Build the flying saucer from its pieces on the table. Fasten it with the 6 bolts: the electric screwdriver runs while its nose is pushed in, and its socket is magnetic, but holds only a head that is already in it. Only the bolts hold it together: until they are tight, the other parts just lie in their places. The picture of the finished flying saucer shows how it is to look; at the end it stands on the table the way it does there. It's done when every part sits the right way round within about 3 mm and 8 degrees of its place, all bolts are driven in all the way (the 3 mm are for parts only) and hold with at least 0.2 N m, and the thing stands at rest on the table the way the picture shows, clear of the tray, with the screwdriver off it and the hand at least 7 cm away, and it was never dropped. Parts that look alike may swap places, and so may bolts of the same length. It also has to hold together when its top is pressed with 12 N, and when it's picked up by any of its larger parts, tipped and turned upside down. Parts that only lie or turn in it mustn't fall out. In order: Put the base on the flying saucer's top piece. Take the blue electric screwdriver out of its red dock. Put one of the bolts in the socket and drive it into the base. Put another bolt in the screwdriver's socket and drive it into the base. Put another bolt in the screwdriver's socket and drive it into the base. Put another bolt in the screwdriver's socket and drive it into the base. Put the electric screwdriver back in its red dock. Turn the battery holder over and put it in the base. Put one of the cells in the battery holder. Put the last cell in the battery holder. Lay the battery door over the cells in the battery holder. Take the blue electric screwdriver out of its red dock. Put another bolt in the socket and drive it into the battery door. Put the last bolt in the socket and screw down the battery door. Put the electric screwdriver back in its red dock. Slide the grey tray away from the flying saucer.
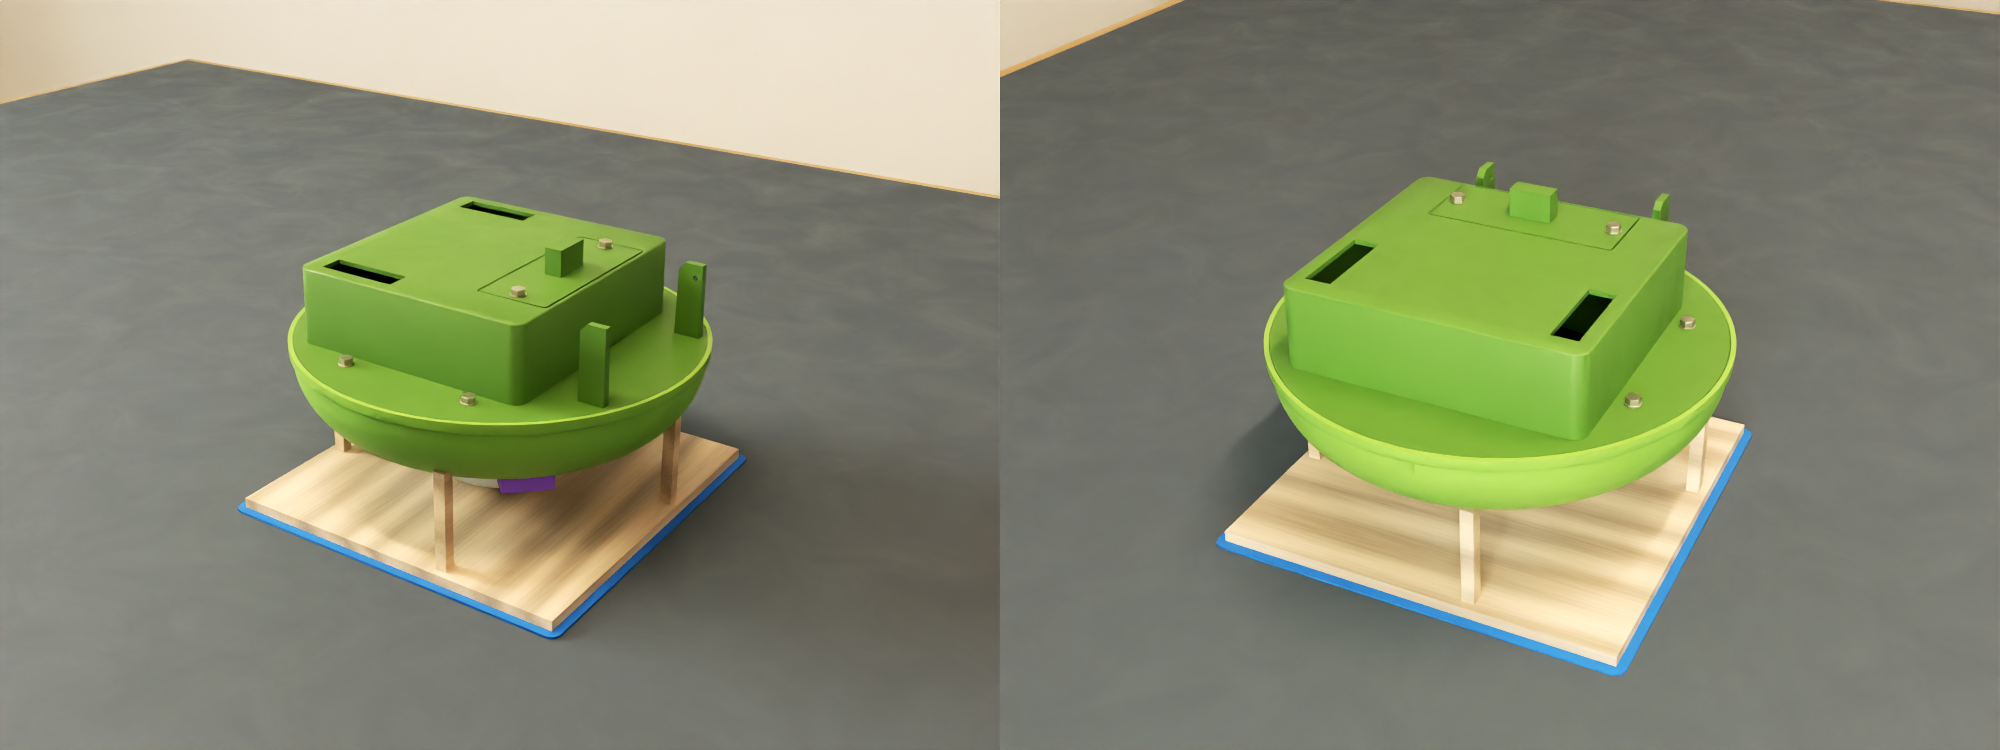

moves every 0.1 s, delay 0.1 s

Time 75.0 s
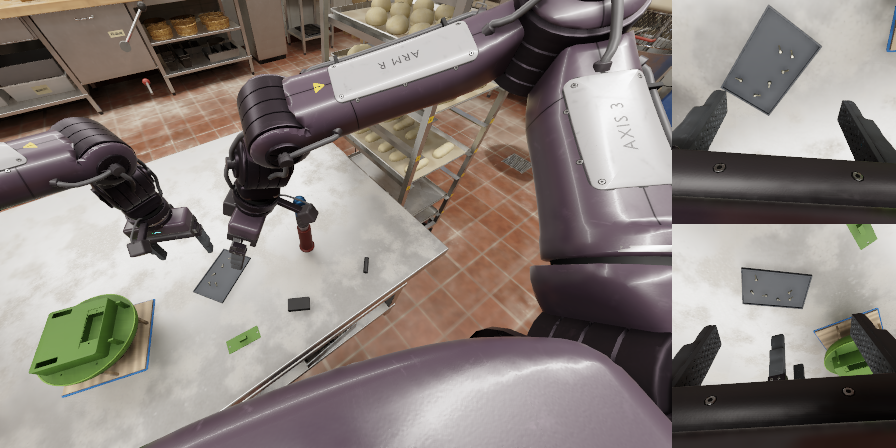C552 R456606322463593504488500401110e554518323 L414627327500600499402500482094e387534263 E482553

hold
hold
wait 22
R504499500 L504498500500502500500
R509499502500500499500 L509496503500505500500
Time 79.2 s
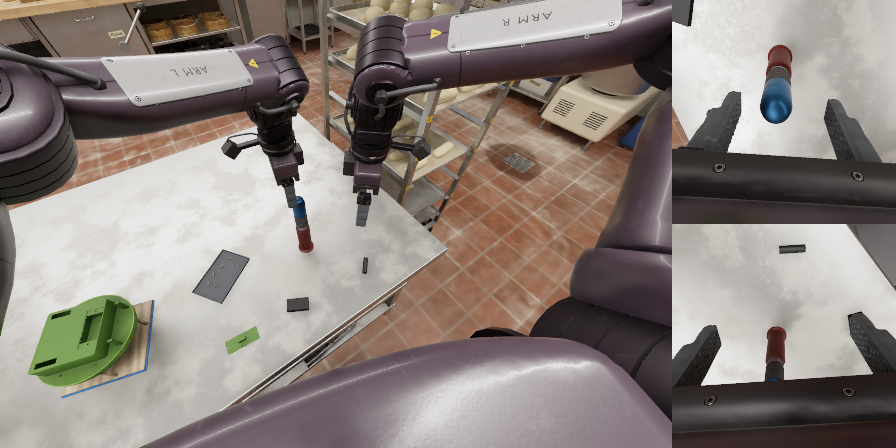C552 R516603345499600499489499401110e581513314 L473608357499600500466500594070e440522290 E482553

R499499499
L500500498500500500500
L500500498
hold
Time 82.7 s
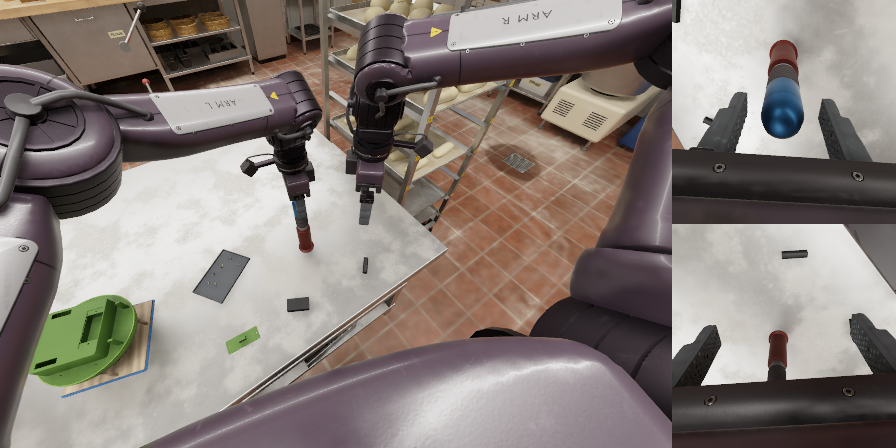C552 R517603346500600500489500401110e581513314 L477622357499600500468500595060e443529292 E482553

L500526498
L499519498
L499513498
L499508498
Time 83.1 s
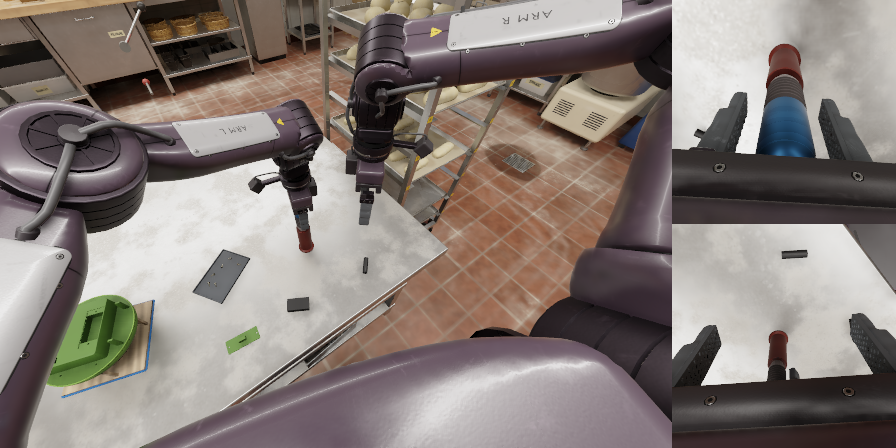C552 R517603346500600500489500401110e581513314 L478632357499600500468499595060e444536294 E482553

L499504498
hold
L499502498
L499502498500500500460
L499502498500500500460
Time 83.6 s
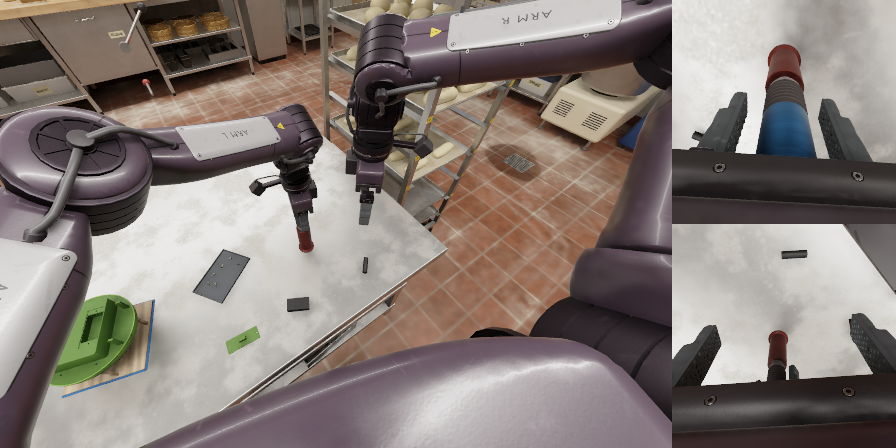C552 R517603346500600500489500401110e581513314 L478633357499600501468499595060e444538295 E482553

L499502498500500500460
hold
L499502498499500500460
L499502498499500500462
hold
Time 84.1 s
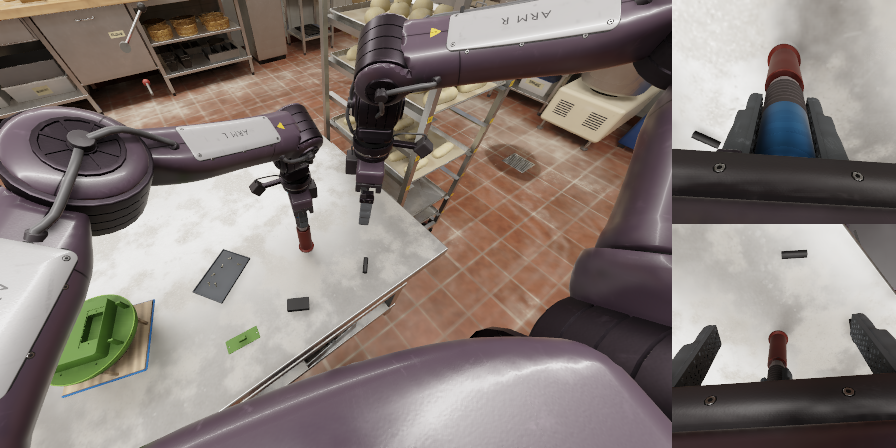C552 R517603346500600500489500401110e581513314 L478633357499600500468500595034e444538295 E482553

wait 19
L499499497
L499495497
L499486497
L499474497
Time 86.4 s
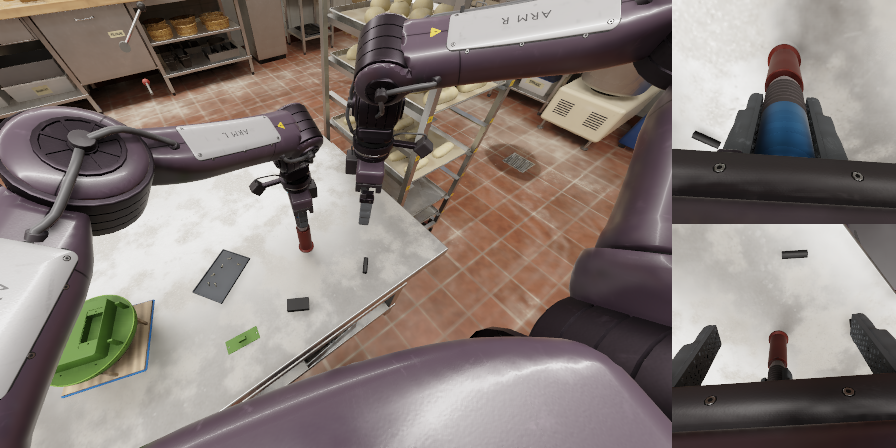C553 R517603346500600499489499401110e581513313 L478633357499600500468500595034e444538294 E482553

L499462498
L500456498
L499453498
L499453498
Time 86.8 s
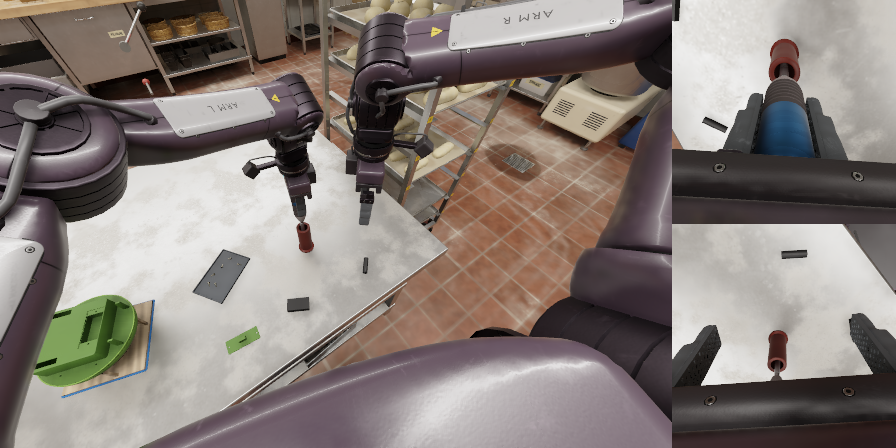C552 R517603346500600500489500401110e581513314 L478619357499600500468500595034e443530292 E482553

L498456499e508478492
L499464498
L499474498
L499484498
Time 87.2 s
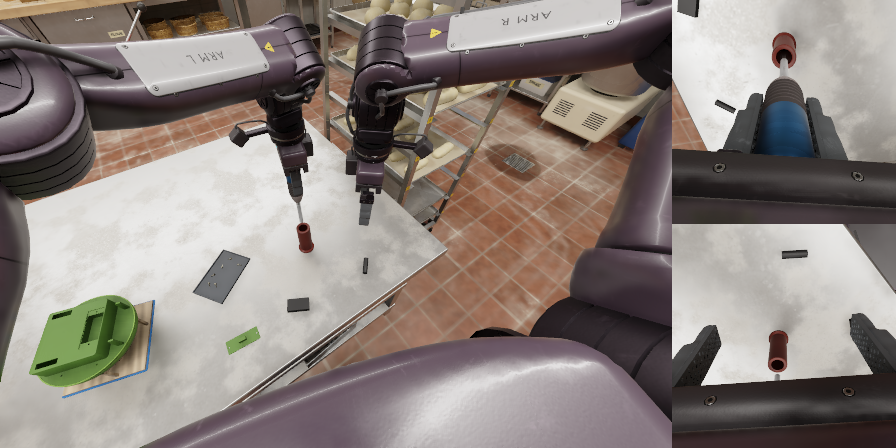C552 R517604346500600500489500401110e581513314 L478601357499600500468500595034e445520289 E482553

L499492498
hold
hold
L499498497501500500500
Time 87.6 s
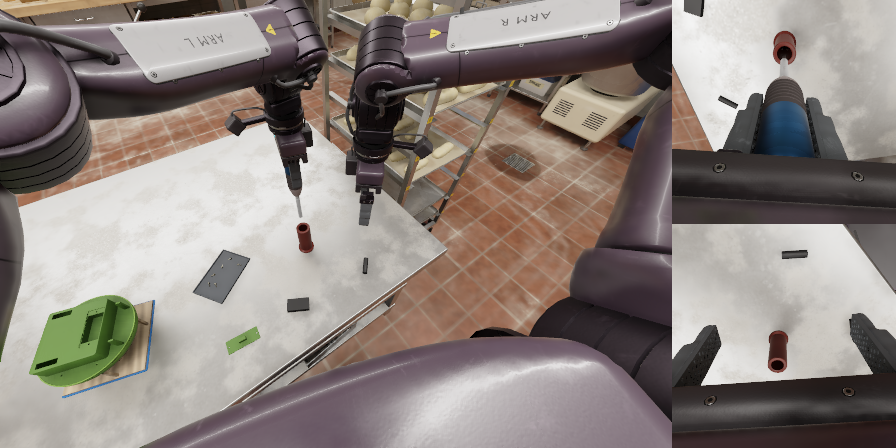C552 R517604346500600499489500401110e581513314 L478597357499600500468500595034e447518288 E482553

hold
hold
L499499498
hold
hold
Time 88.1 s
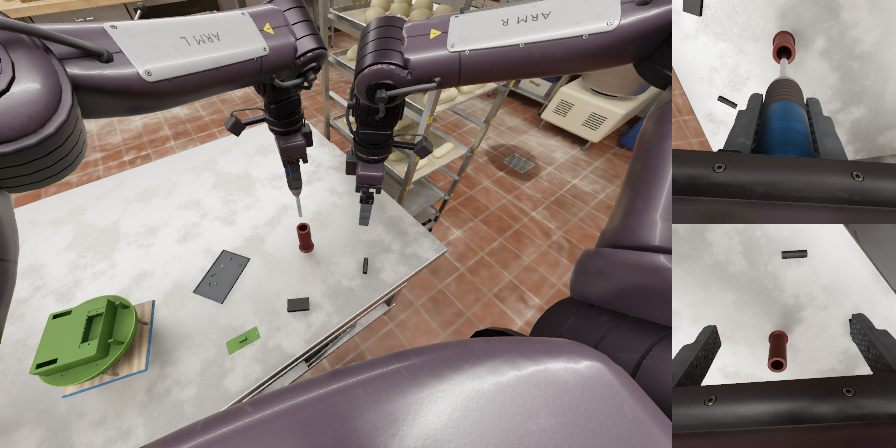C552 R517604346500600500489500401110e581513314 L478597357499600500468499595034e446518288 E482553

hold
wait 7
B500501502
B499506513
B497514530
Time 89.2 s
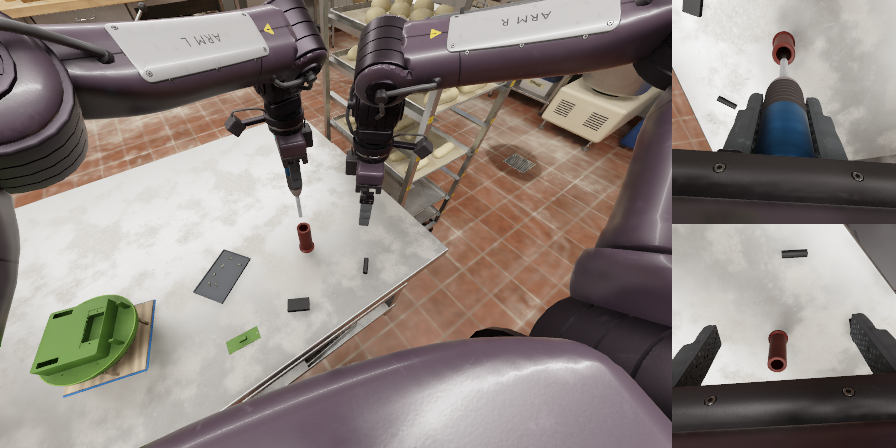C553 R517604346500600499489500401110e581513313 L478597357499600500468499595034e446518288 E482553

B496521546
B495526556
B494528560
B494527558
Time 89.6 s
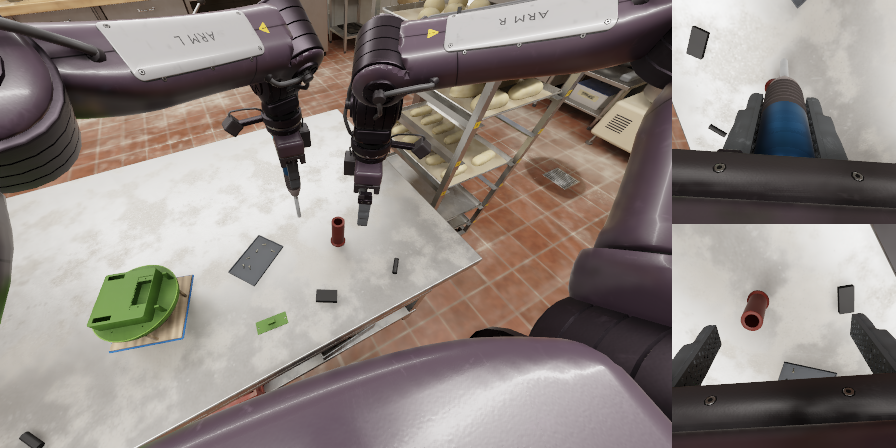C553 R516604345500600499489500401110e584513312 L477597357499600500468499595034e448518290 E482553

B495522549
B497515534
B499507516
hold
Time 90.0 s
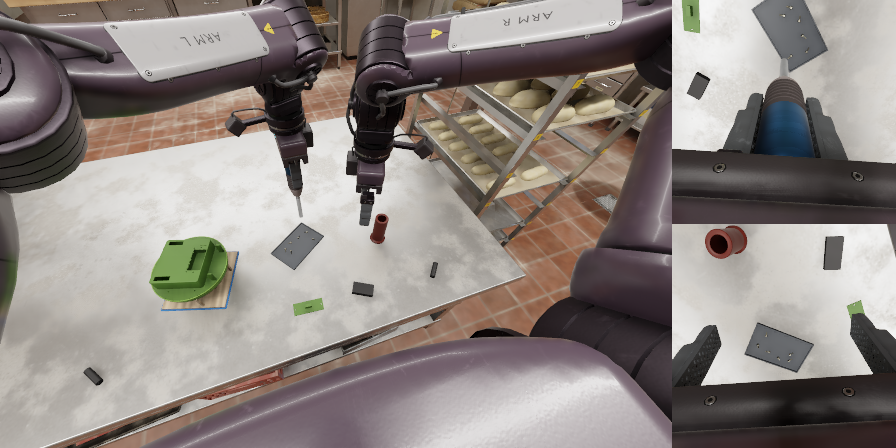C552 R518603346501600500489500401110e584513314 L478597357500600501468499595034e448518289 E482553

hold
hold
hold
hold
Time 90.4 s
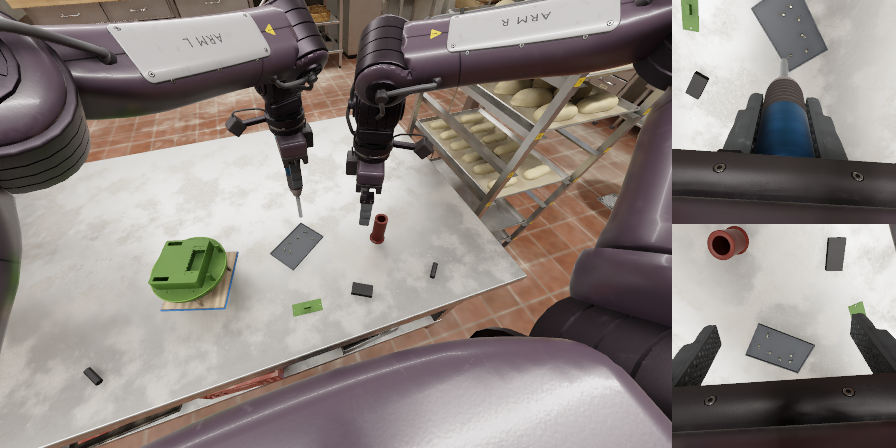C553 R517604346500600499489499401110e581513313 L478597357499600500468499595034e445518288 E482553

hold
hold
hold
hold
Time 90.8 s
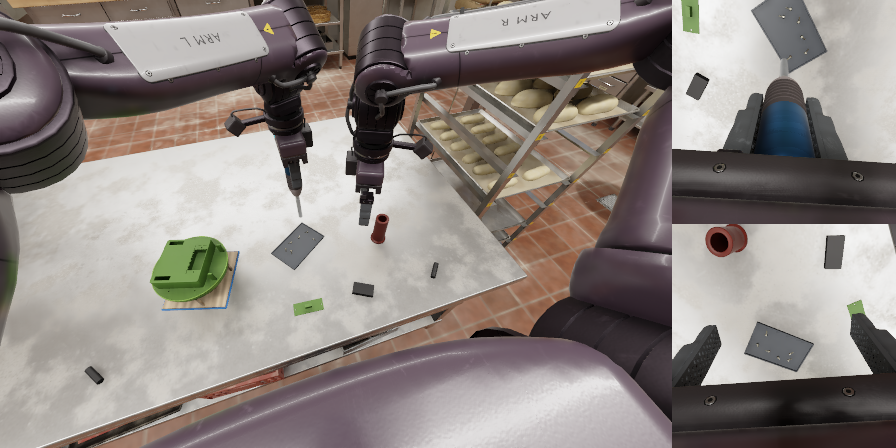C552 R517604346500600500489500401110e582513314 L478597357499600500468499595034e446518288 E482553

hold
hold
hold
hold
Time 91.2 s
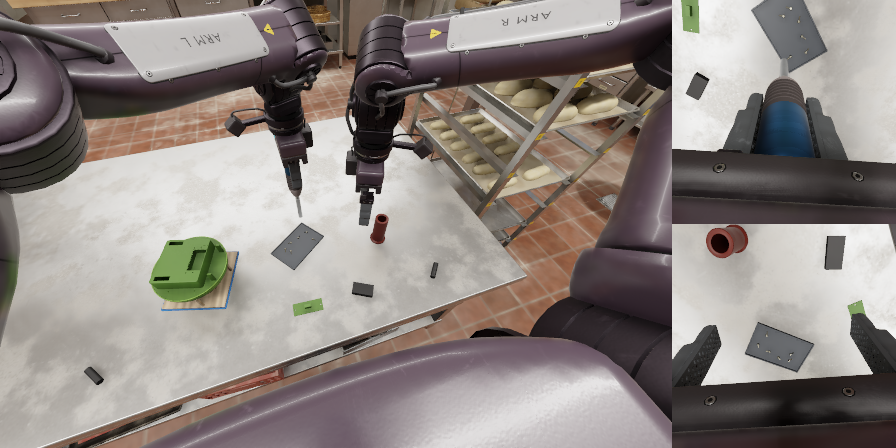C552 R517604346500600500489500401110e581513314 L478597357499600500468499595034e446518288 E482553

hold
hold
hold
hold
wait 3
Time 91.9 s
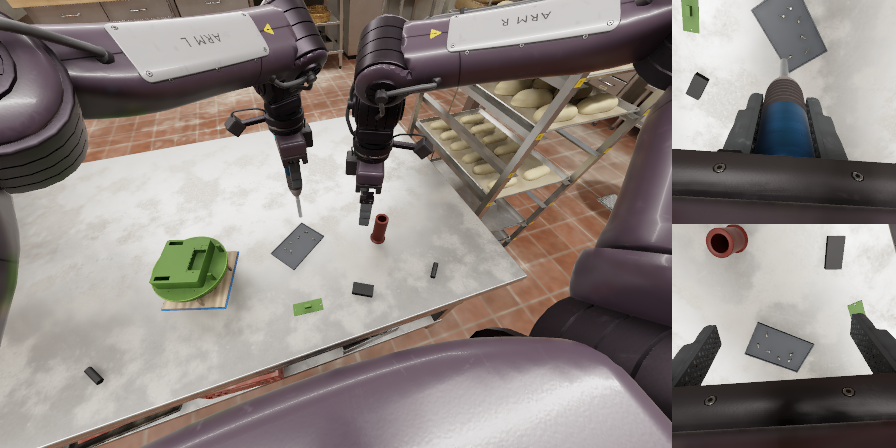C552 R517604346500600500489500401110e581513314 L478597357499600500468499595034e446518288 E482553

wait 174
R498501499500497500500 L497498496
R495504499500493500500 L492497493
R490509500500485500484 L484496488e483490494
R484515502500475500500 L475495482e474483489
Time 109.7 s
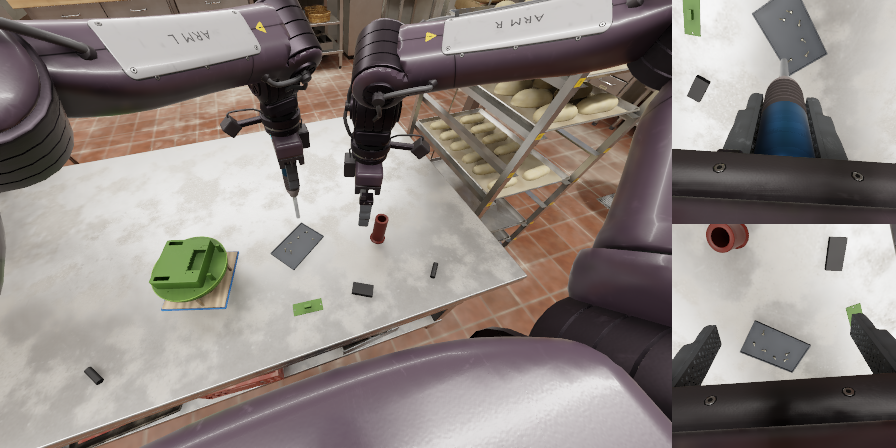C553 R515605346500600499497499400110e580513314 L475596356499600501468499595034e443517288 E482553

R479520503501467500500 L467494477
R475523504501461500500e473511515 L461494474
R474526505501459500500 L459494473
R475527506500458500500e470516514 L459493472e463491479
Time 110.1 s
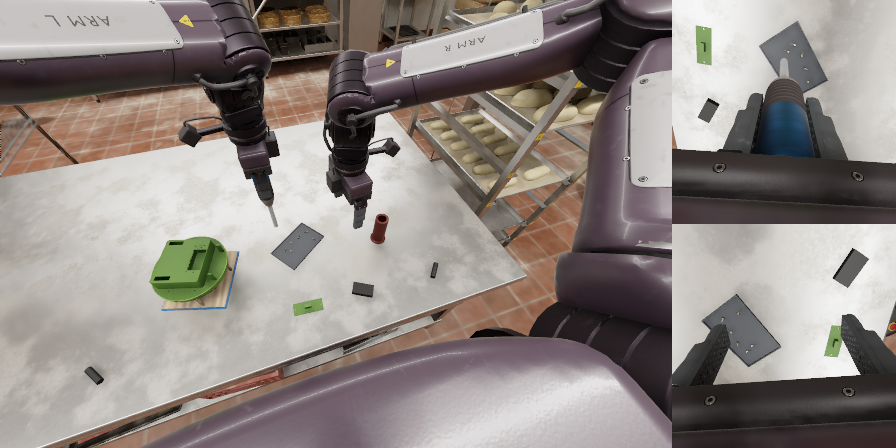C552 R506615348501600499548499412094e571516319 L461595346499600501468499595034e427511282 E482553

R475527506500458500500e471519513 L460493472
R475526505500458501500 L461494473
R475526505501458501500e470518509 L461494473
R475526505501458501500 L460493473
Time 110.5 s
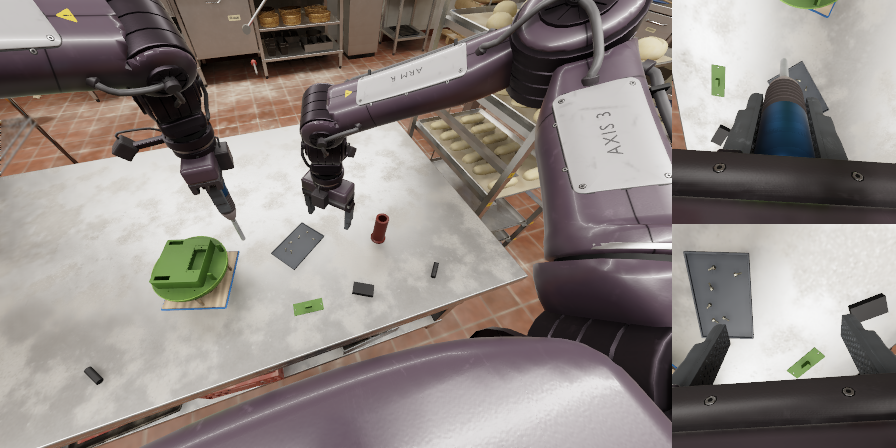C552 R495627351501600499591499459094e558522324 L443592335499600501468499595034e411507271 E482553

R475527505501457500500e469522507 L462494474
R475526505501457500500 L467495476
R476527505500458501500e469524502 L475495481
R476526505500458501500e472529501 L484496487e493499488
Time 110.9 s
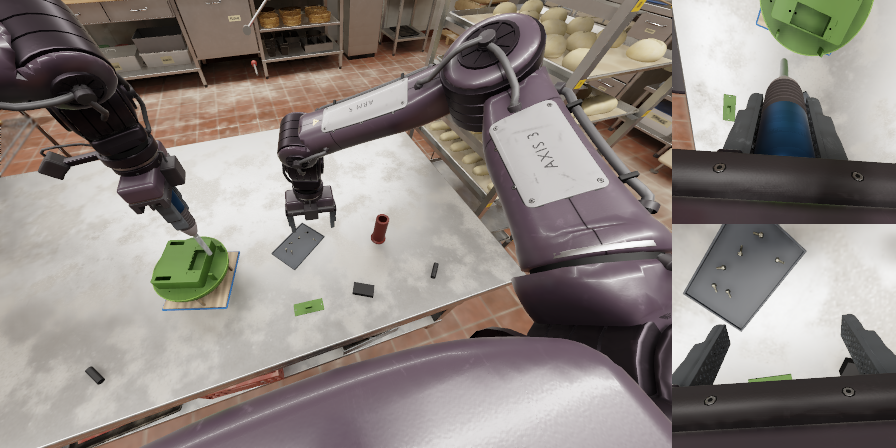C552 R484640354501600500597499523094e545531327 L428591324500600500468499595034e398506258 E482553

R478525505500460501500 L492497492
R480522505501464501500e472523497
R485518504501472500500e479522497
R491512502501481500500e486518497
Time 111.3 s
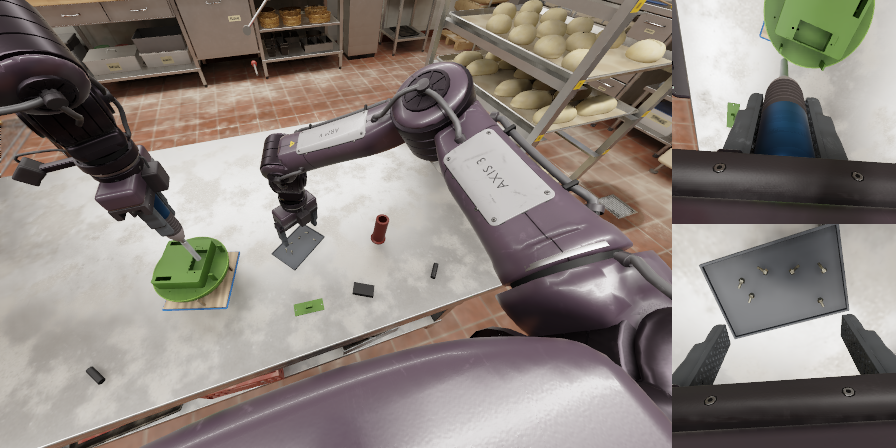C552 R474651357500600500569500572094e533542327 L424591322499600500468500595034e395506254 E482553

R495506500500489501500
R498500500500496501500
hold
R502499499 L501498499
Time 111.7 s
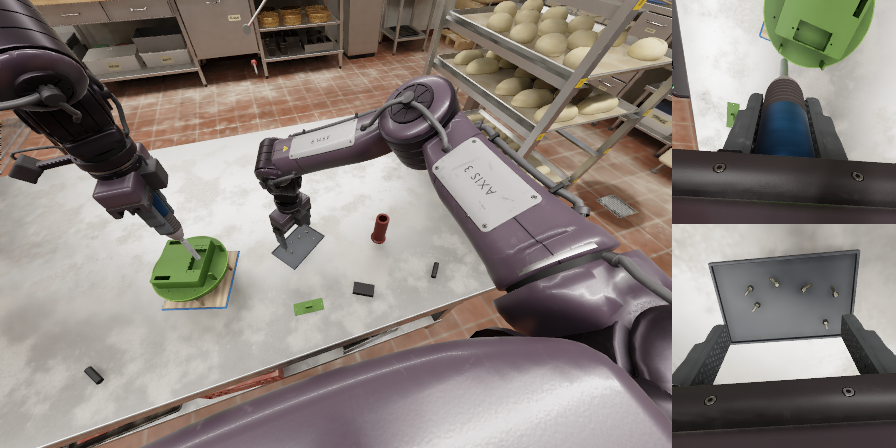C552 R472653357500600500558500582094e530545326 L424590322499600500468500595034e396506254 E482553

hold
hold
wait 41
R501499498500501500460
R500501496500506500460
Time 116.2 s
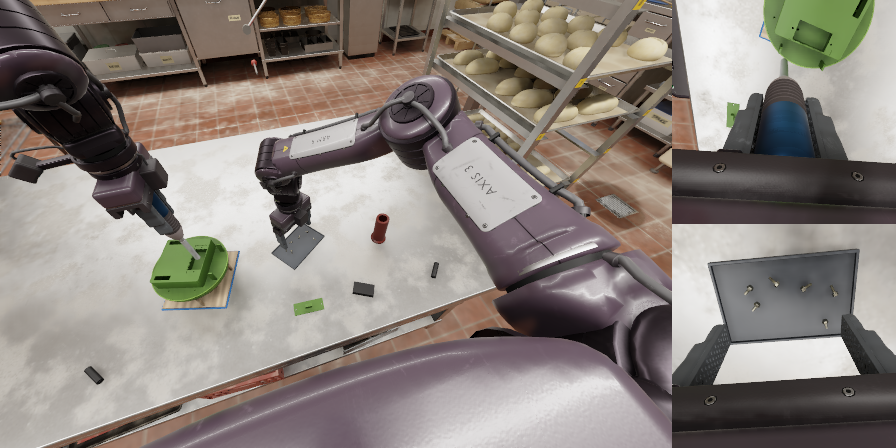C552 R472653357500600500558500581094e530545326 L424590322499600500468500595034e396506254 E482553

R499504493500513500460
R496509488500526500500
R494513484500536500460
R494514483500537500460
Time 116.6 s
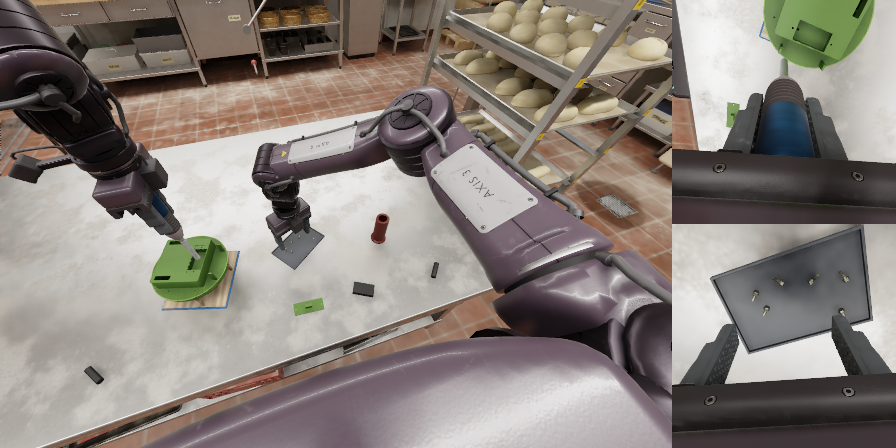C552 R470656354500600500579500561071e530548326 L424590322499600500468500595034e396506254 E482553

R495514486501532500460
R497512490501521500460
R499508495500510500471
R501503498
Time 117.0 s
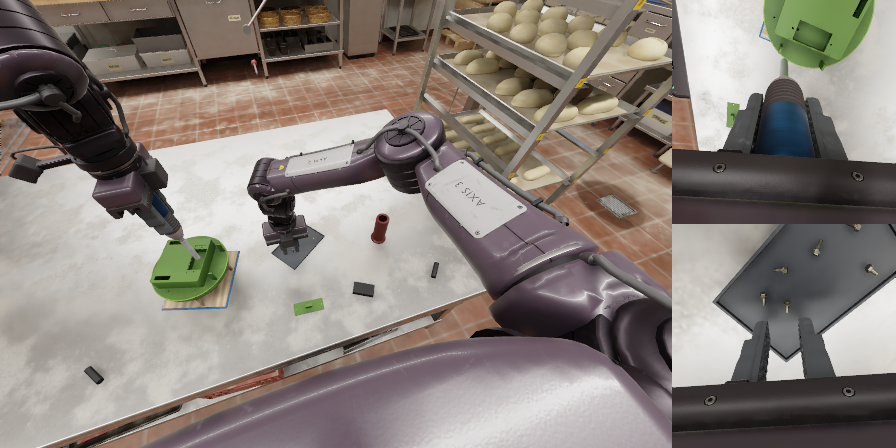C552 R468662349501600500597499524017e529556326 L424590322499600500468500595034e396506254 E482553

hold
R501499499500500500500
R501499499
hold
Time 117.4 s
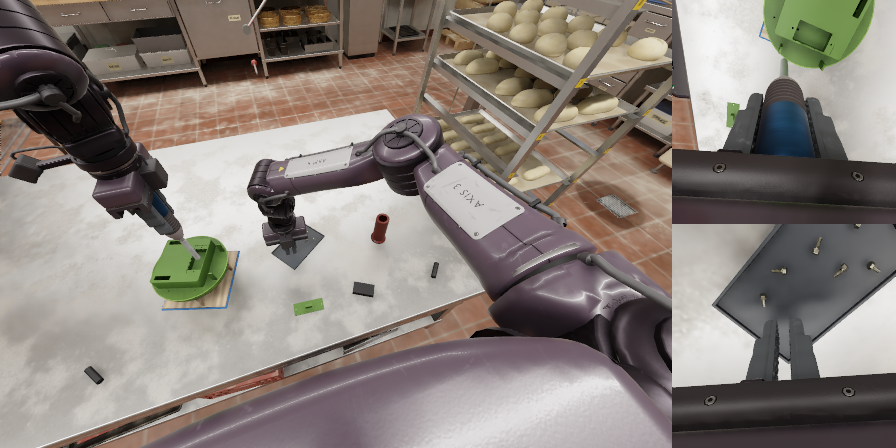C552 R468662349501600500597499523009e529557326 L424590322499600500468500595034e396506254 E482553

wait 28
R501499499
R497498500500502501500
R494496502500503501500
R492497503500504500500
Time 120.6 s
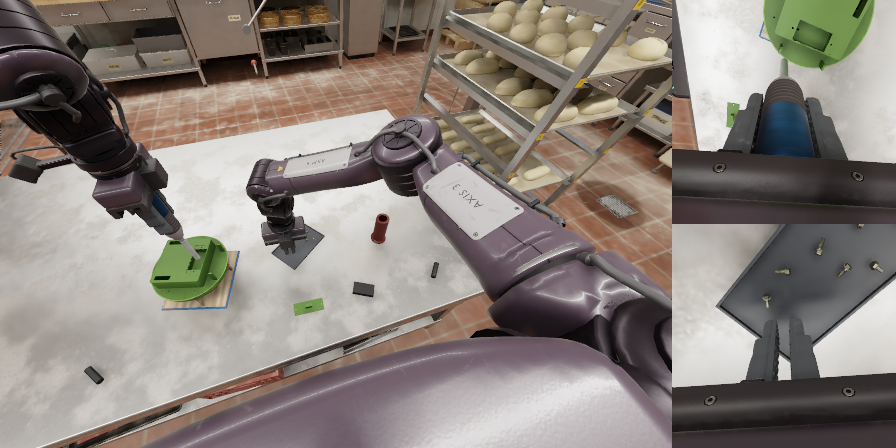C552 R466662349500600500598500521009e529557326 L424590322499600500468500595034e396506254 E482553

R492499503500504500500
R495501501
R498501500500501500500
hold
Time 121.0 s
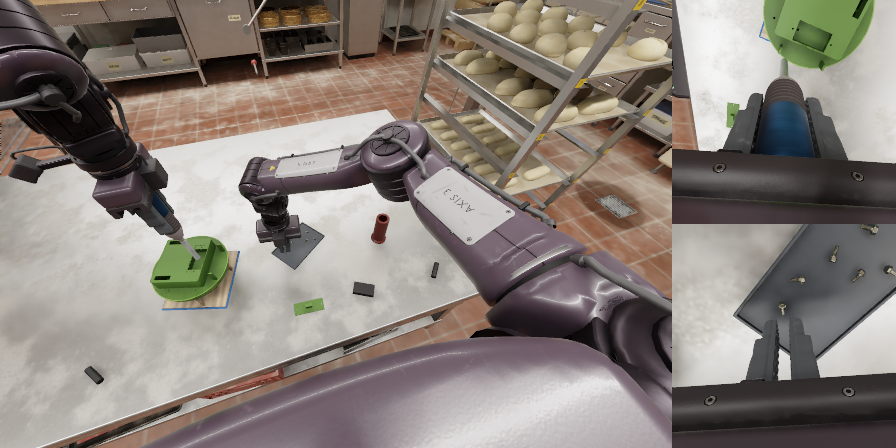C552 R463662350500600500599500517009e525558324 L424590322499600500468500595034e396506254 E482553

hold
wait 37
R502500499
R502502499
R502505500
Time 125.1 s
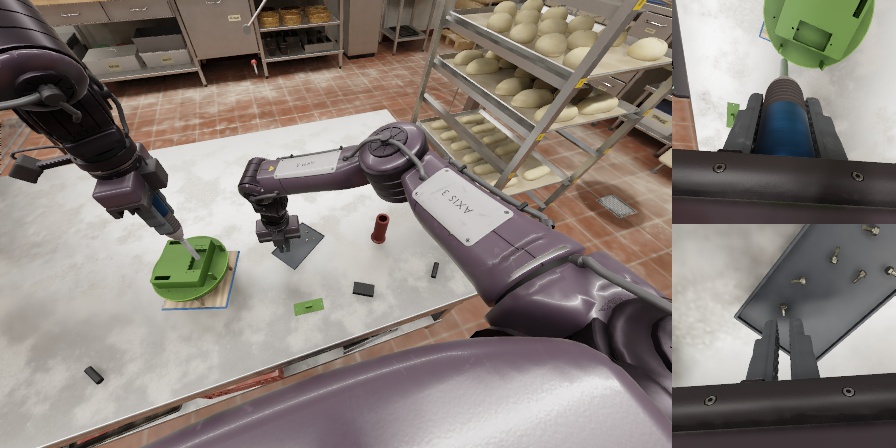C552 R463662350500600500599500517009e524558324 L424590322499600500468500595034e396506254 E482553

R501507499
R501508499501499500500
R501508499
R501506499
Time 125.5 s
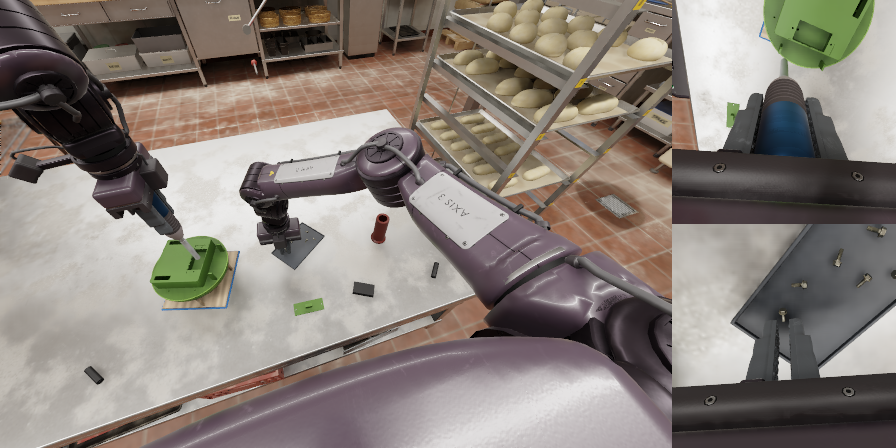C552 R463666350501600500599499517009e523560323 L424590322499600500468500595034e396506254 E482553

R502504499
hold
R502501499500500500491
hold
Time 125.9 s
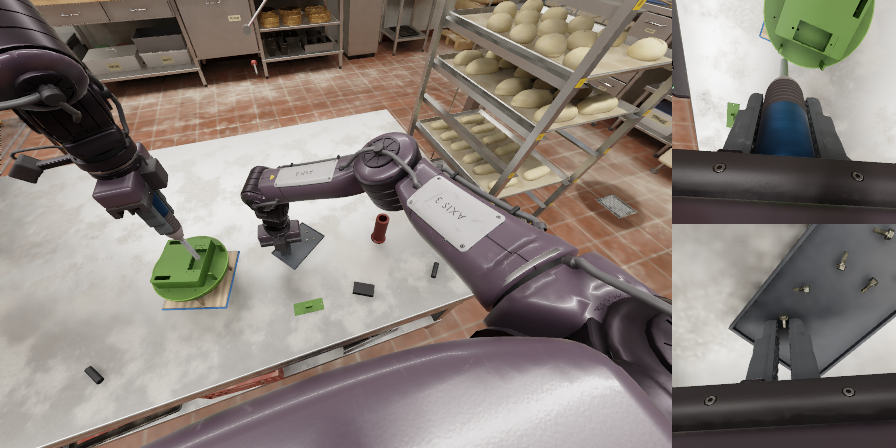C552 R463668351500600500598500517009e522562323 L424590322499600500468500595034e396506254 E482553

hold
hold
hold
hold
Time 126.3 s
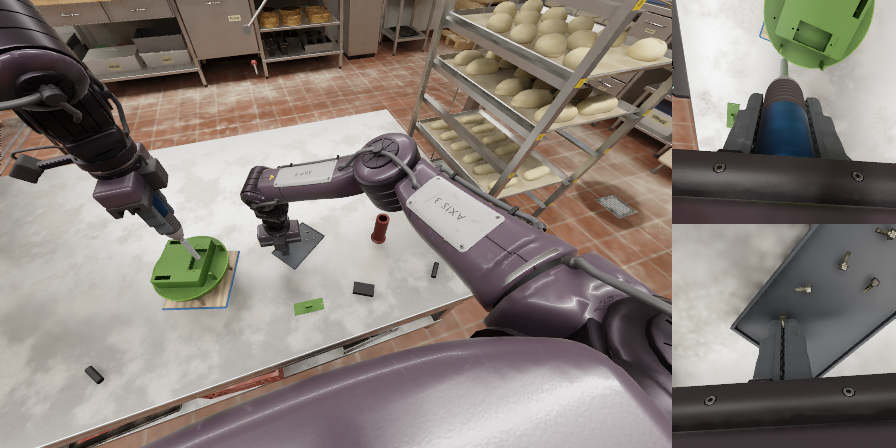C552 R463668351500600500598500518001e522562322 L424590322499600500468500595034e396506254 E482553

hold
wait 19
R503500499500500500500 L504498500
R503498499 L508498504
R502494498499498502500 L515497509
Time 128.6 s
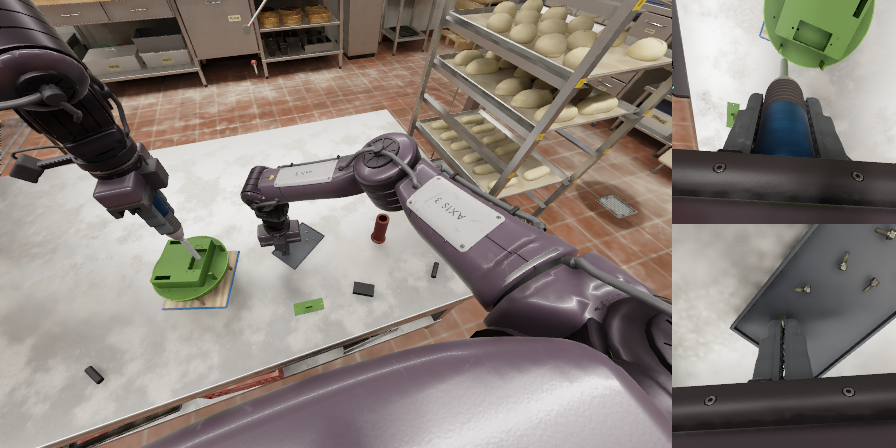C552 R463668351500600500598500518002e523562323 L425590322499600500468500595034e396506254 E482553

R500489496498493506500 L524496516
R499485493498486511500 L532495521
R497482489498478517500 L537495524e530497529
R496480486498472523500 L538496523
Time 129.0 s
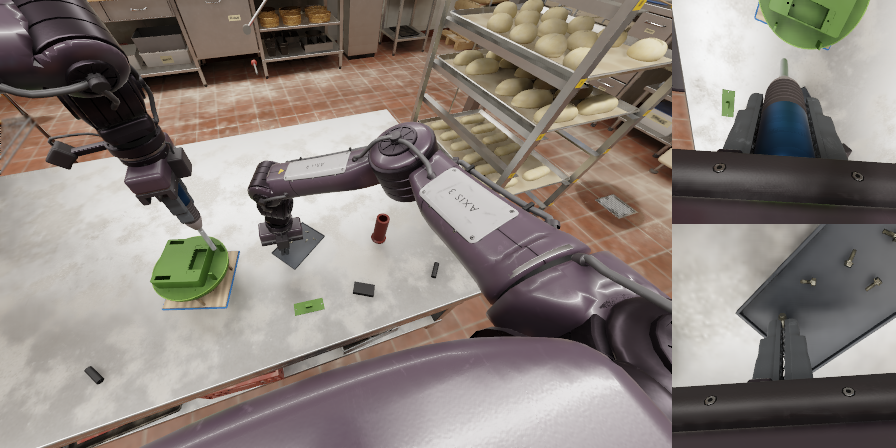C552 R462663348489599497594512533002e535557327 L436589330499600500468500595034e406505265 E482553

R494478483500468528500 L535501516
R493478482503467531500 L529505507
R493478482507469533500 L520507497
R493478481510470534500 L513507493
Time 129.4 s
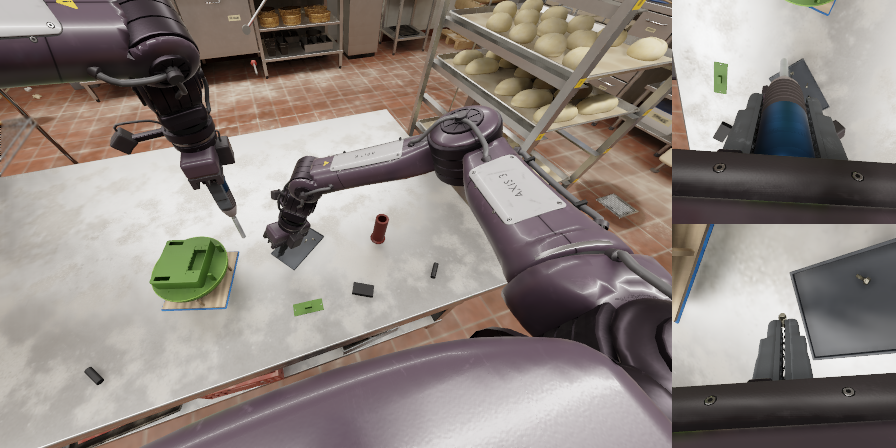C553 R459655342457589487562540567002e552556329 L448590336499600500468500595034e412506271 E482553

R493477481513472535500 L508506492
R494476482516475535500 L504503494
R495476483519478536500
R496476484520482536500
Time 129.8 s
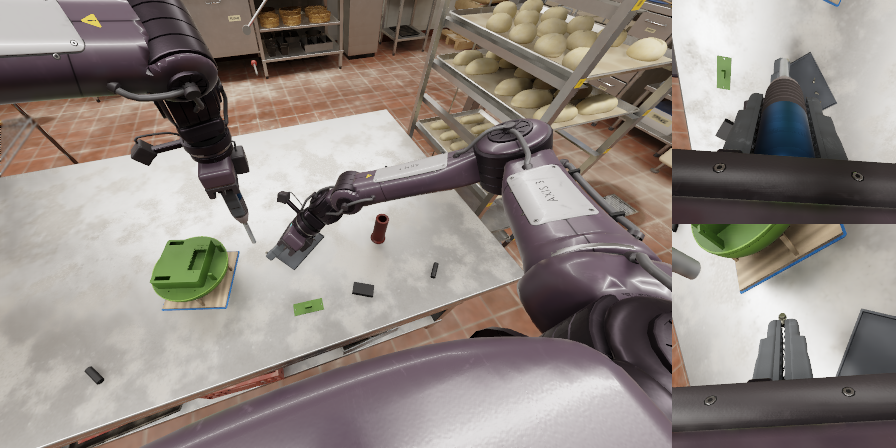C552 R456645335425562476505542591002e569560327 L452593334499600500468499595034e412507272 E482553

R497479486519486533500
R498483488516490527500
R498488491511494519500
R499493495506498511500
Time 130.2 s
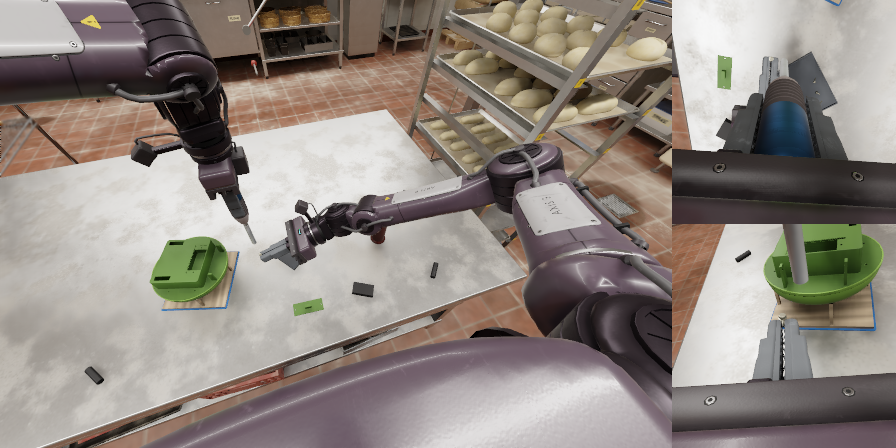C552 R454636329409529470471508595002e576568324 L452594334499600500468499595034e412507272 E482553

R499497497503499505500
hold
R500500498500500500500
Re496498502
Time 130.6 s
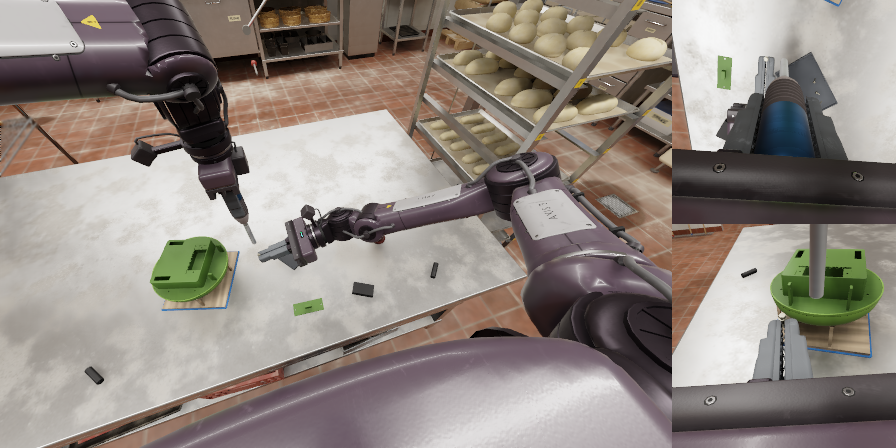C552 R454634328407521469469499595002e576570323 L452594334499600500468499595034e412507272 E482553

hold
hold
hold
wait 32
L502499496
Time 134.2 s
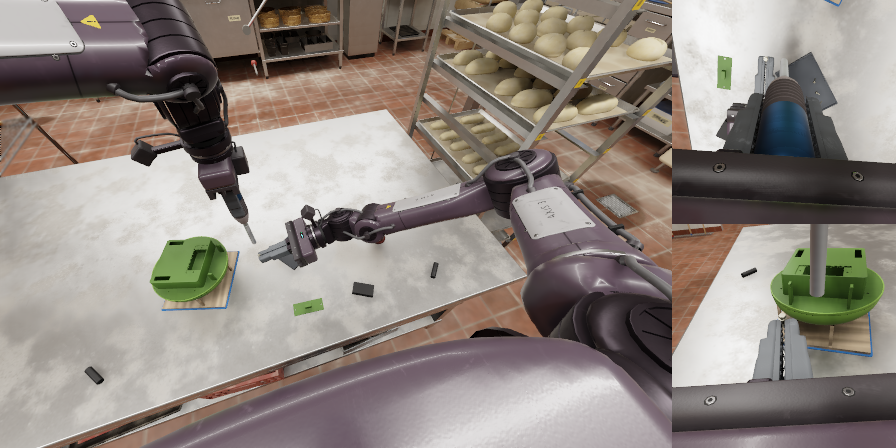C552 R454634328407521470469500595002e576569324 L452593334499600500468499595034e412507272 E482553

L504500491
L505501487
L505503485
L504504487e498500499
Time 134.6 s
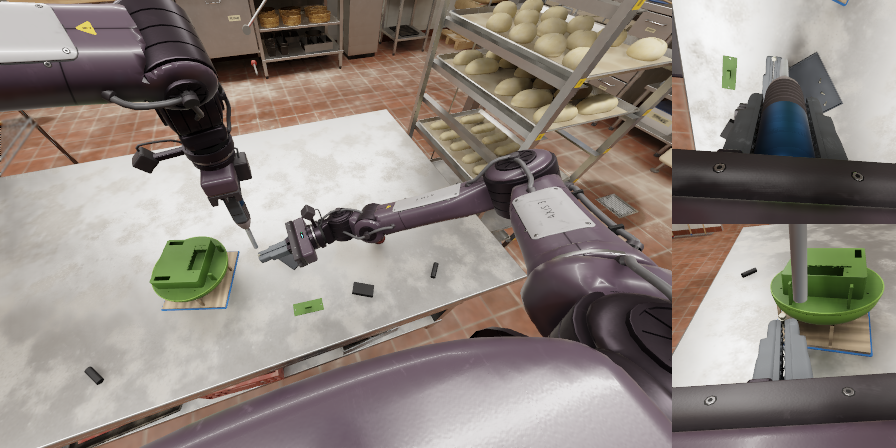C552 R454634328407521470469500595002e576569324 L454594331499600500468499595034e411508272 E482553

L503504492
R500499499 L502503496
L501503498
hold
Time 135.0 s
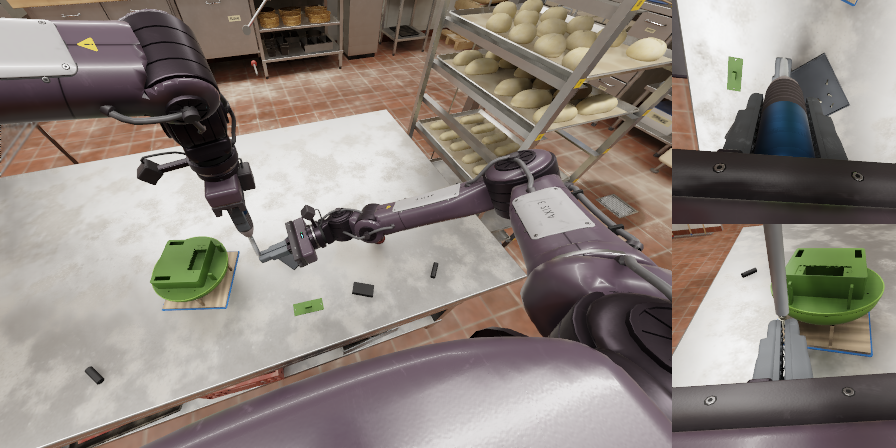C552 R454634328407521470469500595002e576569324 L455597328499600500468499595034e410508271 E482553

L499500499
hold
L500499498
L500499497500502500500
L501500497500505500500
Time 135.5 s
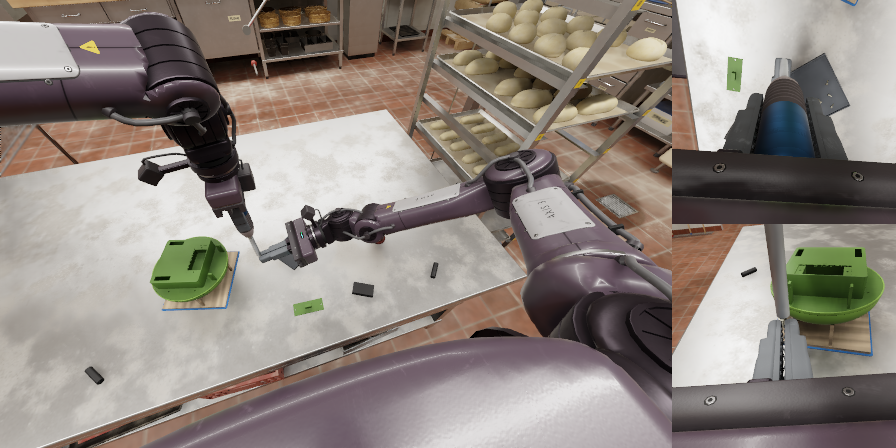C552 R454634328407521470469500595002e576569324 L455597328499600500468499595034e410508271 E482553

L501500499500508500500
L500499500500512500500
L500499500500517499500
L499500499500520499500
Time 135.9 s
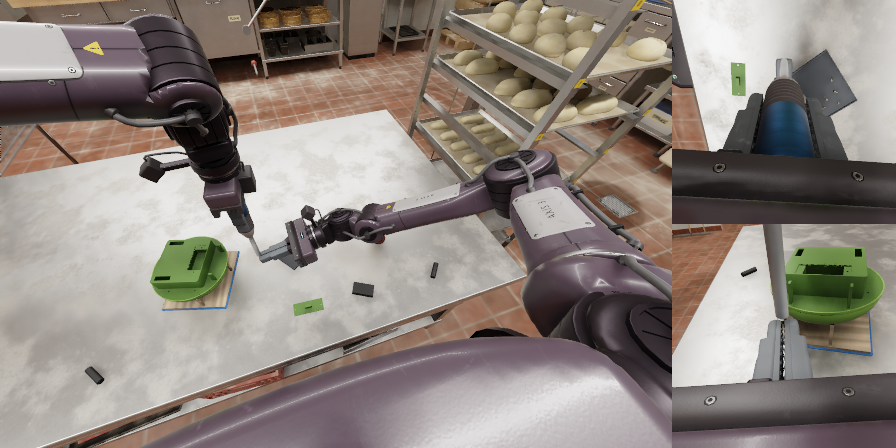C552 R454634328407521470469500595002e576569324 L455597328499600500480500598034e410508271 E482553

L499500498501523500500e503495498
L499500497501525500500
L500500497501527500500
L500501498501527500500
